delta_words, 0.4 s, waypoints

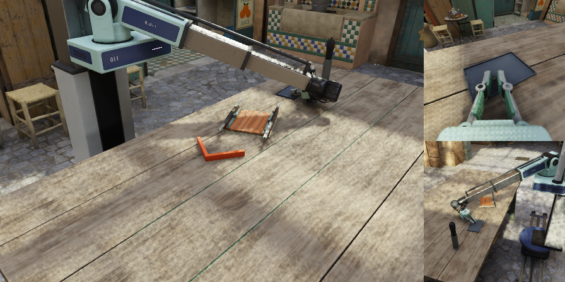R 378 590 1487, -40 34 85, 90 0 43, 12. Base. Camera 610, 0 50 87, 100 0 0

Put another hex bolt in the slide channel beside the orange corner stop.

R near 2 tipaway 0 close 6 B500500500
